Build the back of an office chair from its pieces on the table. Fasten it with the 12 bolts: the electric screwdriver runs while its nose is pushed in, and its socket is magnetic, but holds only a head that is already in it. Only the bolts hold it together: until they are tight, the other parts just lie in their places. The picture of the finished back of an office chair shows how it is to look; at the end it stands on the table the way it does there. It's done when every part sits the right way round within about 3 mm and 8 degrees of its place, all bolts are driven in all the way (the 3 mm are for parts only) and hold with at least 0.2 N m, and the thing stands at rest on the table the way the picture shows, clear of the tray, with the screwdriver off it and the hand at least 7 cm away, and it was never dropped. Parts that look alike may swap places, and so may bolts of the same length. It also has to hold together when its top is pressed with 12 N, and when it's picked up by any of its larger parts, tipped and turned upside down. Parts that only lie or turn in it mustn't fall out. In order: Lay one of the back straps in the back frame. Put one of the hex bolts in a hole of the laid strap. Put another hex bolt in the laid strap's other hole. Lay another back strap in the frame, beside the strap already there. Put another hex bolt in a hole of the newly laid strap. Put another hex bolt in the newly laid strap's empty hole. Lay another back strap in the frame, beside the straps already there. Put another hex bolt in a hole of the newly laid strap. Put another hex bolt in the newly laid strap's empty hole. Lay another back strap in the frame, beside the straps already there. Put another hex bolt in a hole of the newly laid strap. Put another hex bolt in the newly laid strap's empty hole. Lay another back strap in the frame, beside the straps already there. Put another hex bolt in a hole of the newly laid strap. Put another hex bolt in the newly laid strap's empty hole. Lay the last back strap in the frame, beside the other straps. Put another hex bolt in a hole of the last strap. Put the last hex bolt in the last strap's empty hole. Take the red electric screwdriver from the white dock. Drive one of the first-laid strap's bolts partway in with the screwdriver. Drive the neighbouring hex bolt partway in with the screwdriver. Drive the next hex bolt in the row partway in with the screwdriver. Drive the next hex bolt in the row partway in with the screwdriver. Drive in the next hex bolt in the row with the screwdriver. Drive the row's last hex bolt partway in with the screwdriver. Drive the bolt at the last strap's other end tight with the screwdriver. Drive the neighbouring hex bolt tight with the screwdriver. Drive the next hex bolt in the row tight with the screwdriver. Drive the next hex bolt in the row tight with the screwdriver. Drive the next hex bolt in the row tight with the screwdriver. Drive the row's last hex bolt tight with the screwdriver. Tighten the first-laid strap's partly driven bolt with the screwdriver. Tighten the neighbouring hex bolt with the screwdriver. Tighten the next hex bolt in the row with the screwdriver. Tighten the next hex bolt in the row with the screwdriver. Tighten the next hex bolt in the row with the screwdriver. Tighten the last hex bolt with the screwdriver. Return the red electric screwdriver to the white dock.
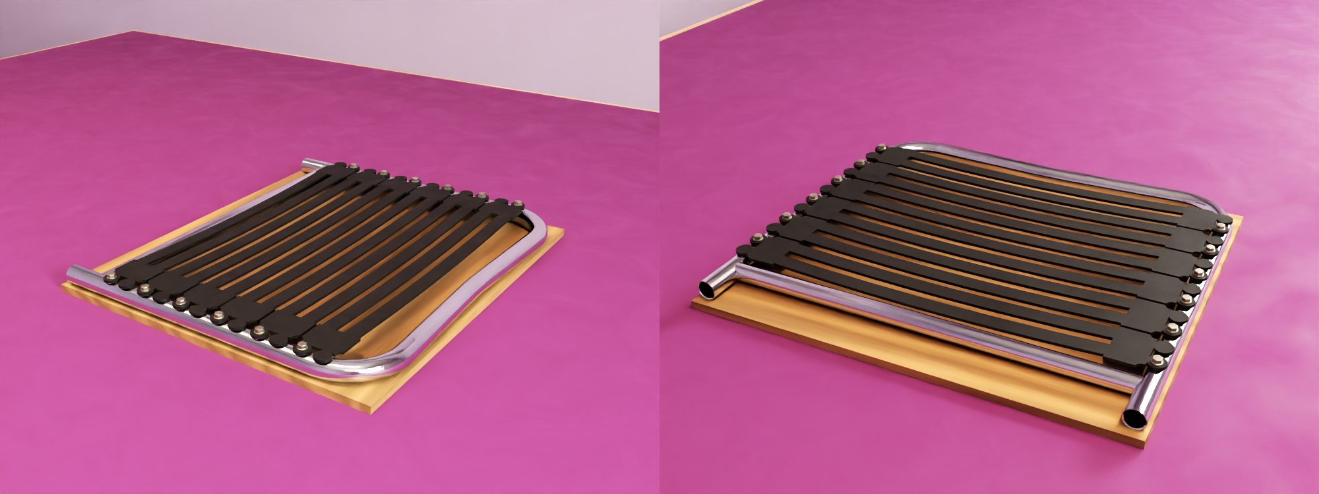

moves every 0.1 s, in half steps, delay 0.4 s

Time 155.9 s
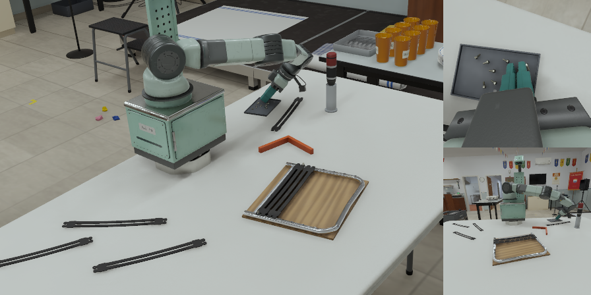C528 R527747806437577511518500598006e528669733

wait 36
R500500500
R500496500
R500488498500502500500
R503480490498508498500
R509476481499516496500
R513476465497528492500
R515476450495538491500
